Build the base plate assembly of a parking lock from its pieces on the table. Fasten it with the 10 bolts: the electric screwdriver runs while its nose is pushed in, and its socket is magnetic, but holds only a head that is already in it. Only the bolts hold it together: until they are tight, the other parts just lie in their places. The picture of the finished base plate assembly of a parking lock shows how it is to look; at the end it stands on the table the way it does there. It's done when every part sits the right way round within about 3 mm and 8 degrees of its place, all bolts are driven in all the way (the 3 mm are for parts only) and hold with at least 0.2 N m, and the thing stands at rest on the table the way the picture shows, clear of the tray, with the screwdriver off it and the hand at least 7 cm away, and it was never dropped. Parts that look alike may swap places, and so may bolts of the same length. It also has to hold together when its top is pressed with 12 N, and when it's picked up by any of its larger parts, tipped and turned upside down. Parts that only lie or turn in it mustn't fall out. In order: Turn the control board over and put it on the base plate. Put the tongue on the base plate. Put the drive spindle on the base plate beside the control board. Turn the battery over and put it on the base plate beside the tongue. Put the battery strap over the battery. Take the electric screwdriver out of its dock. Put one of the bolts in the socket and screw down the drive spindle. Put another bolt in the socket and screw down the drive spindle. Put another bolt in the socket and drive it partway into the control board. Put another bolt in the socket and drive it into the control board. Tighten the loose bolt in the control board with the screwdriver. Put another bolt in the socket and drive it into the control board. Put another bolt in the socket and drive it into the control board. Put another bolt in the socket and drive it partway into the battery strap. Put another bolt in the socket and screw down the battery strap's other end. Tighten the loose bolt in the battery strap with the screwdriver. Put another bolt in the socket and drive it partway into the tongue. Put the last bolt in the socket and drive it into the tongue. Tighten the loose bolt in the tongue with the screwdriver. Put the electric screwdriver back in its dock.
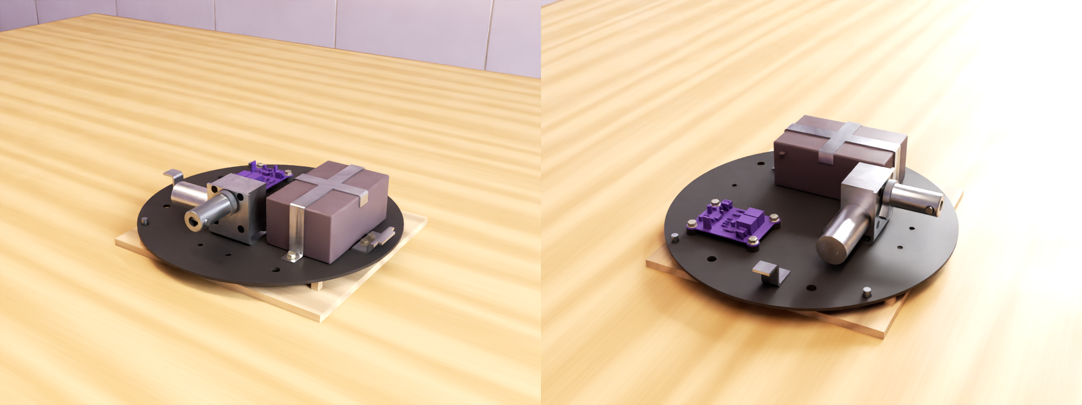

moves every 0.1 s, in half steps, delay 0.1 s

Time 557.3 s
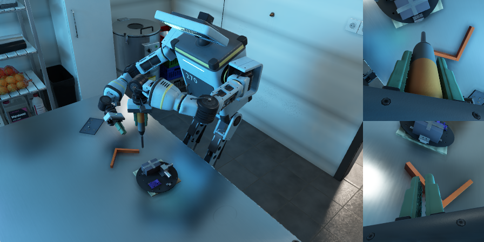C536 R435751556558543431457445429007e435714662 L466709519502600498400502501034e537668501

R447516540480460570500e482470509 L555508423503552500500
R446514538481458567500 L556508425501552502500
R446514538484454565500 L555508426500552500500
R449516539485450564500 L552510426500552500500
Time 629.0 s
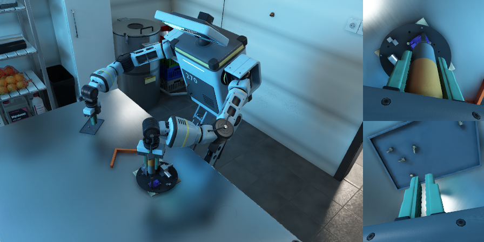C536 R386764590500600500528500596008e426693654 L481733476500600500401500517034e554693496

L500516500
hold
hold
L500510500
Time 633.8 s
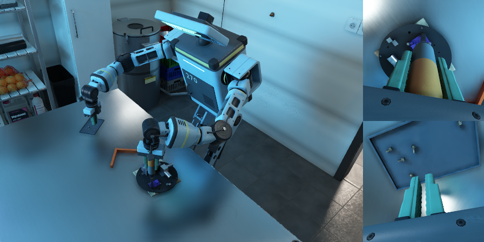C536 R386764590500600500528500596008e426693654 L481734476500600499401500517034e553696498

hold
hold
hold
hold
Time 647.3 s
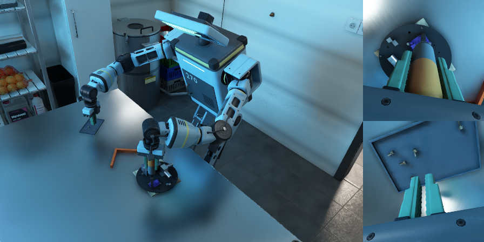C536 R384764590500600500528500596008e426693653 L481734476500600499401500517034e553696498

R474502502502504499500
R480502503
R488502501500502500500
hold
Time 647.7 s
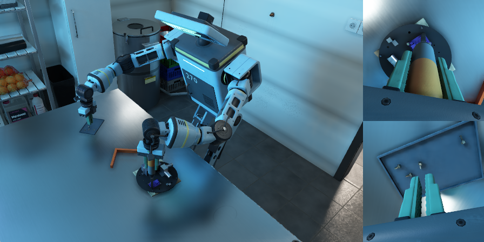C536 R379764591501600500531500595008e427693649 L481734476500600500401500517034e553696498

hold
hold
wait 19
R499502498
R499510498
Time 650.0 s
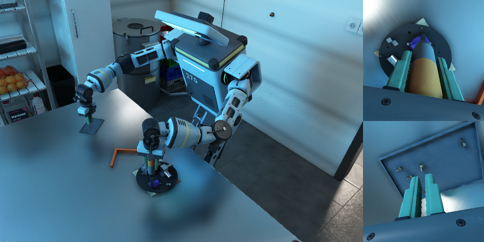C536 R378764591500600500531500595008e427693649 L481734476500600499401500517034e553696498

R500520497
R502528499
R500532500501498502500
R499528498
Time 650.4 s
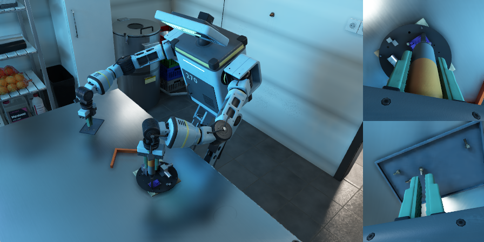C536 R378769591500600500531500595008e428695647 L481734476500600499401500517034e553696498

R499520498
R500514497
R500510497
hold
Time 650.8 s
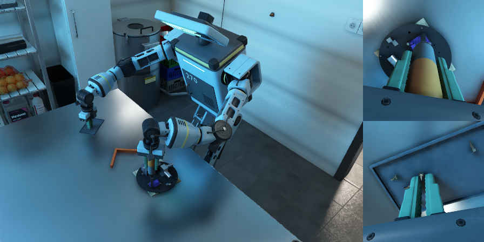C536 R378773591500600500531500595008e429697645 L481734476500600499401500517034e553696498

hold
R499506498500500500497
hold
R499506498500500500497
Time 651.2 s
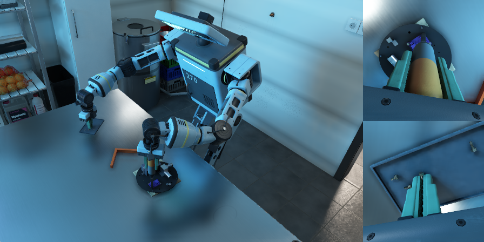C536 R378773591500600500531500595002e429697645 L481734476500600499401500517034e553696498

hold
hold
R500506500500500500504
hold
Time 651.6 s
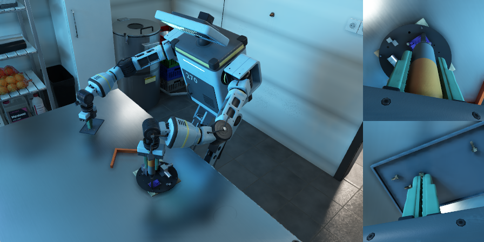C536 R378773591500600500531500595002e429697645 L481734476500600499401500517034e553696498

hold
hold
hold
hold
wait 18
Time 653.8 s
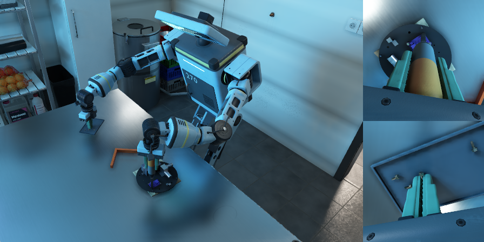C536 R378773591500600500531500595002e429697645 L481734476500600499401500517034e553696498

hold
R500500500 L500510500
R502494499 L500506500
R502472496499504498500 L500498500
R504450495498508497500 L500488500
R518448487494526492500 L500474500e502482493
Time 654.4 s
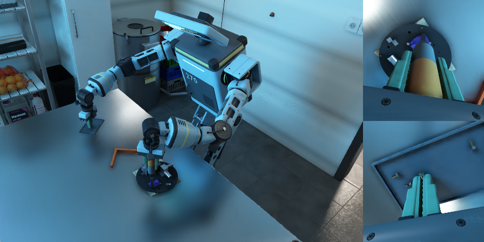C536 R379770590500600500532500595002e428696646 L481733476500600500401500517034e553696497

R536458478489546486500e491484522 L500456500e505466486
R550476473487564480500 L501436502e504450482
R558492467485574474500 L502430503e504442482
R561498461489578468500 L501424504500496500500e501436484
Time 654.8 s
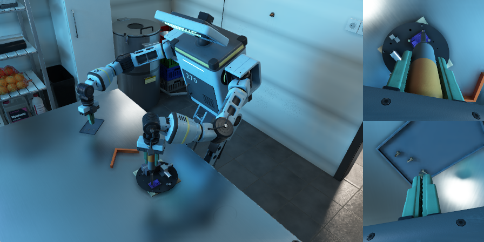C536 R385761586508599491560502580002e426693652 L481725476500600500401500517034e554690495

R559492458489578466500 L496422508500488500500e497434490
R560496460494578462500 L485442526500468500500e491442494
R557496462496576458500 L476462548500446500500e486452501
R555492461499574456500 L467478565500428500500
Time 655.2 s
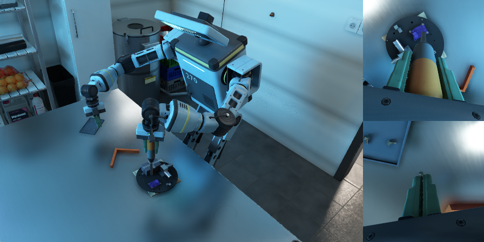C536 R398760577523594475593487534002e427697655 L480710479500600499400500505034e553676492

R557490462501572452500 L462490576501416502500e466494515
R561494464504570449500 L461504582503410500500
R558490464506568448500 L461498582502410499500
R557490462509566446500 L461496582502408499500e455502524
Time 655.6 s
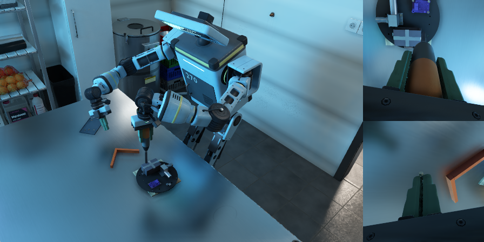C536 R409758570535585461590458488002e429702657 L473708493500600499411500455034e547674495

R557492462511562442500 L461496582500408500500e463478521
R557490462513558438500 L463496583500408500500e467456520
R555484461515556436500 L463494581500410500500e464458525
R559492463519552433500 L463498581502408499500
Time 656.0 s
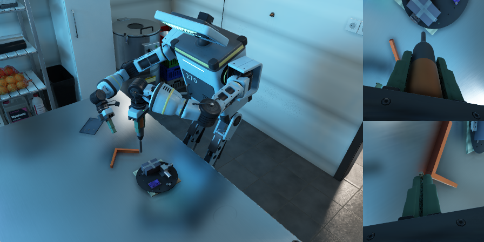C536 R423755560547569445543428446002e432708658 L464707513500600500467500406034e538670500

R558492464520550430500e514526499 L463498581503408500500
R556490465521546429500 L465498579500412500500
R556488465521540429500 L467498575500418500500e457496540
R555486463523536428500 L473496558500436500500
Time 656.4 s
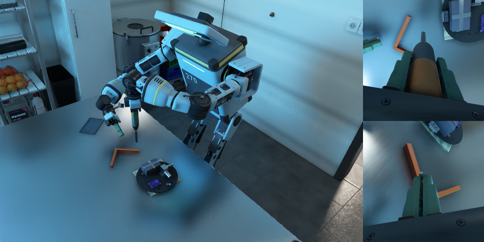C536 R435753552556551435480432430002e435714658 L456707530501600501534500406034e528668508

R555488463526532425500 L484498535500458500500
R553488465526528425500 L492498516500478500500
R549488465526524428500
R538492474521516444500e518514487
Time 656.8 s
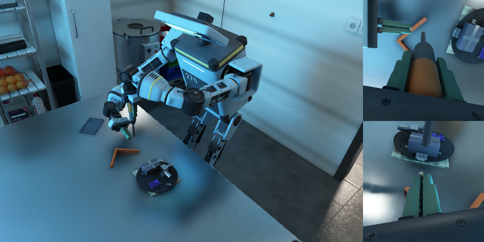C536 R446751545561533428438464430002e440720655 L452707539501600501563500422034e523668514

R527494482512510463500
R514496492506506481500
hold
hold
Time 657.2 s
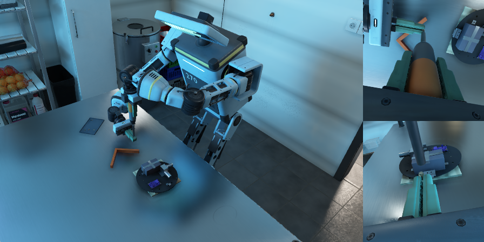C536 R453749540563519425423499436002e443723653 L452707539501600501564500423034e523668514

hold
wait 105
L501500502
L504502502
L505506504
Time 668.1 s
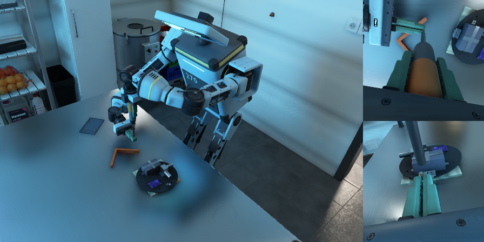C536 R453749540563518424423500436002e443723653 L452707539501600501564500423034e523668514

L505508504500498503500
R500498500 L504508502
L501506502
hold
